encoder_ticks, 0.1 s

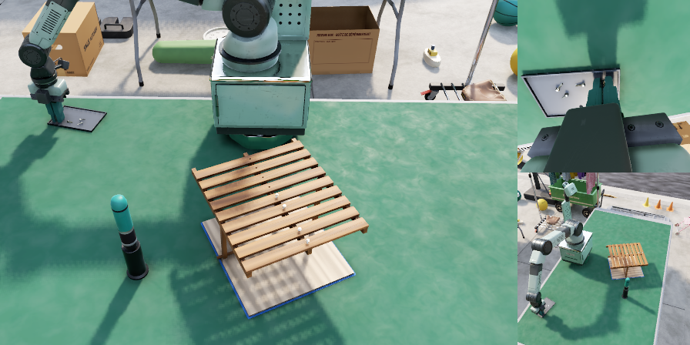R joints 98 70 10 73 -15 39 -76, -26 -613 16, 0 0 -100, -12 -99 0, 6. Camera 1165 22 910, -73 -2 -68, -2 100 0
3166,2844,2163,2876,1875,2487,1183,6

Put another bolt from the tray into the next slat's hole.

3167,2846,2163,2873,1875,2489,1182,11
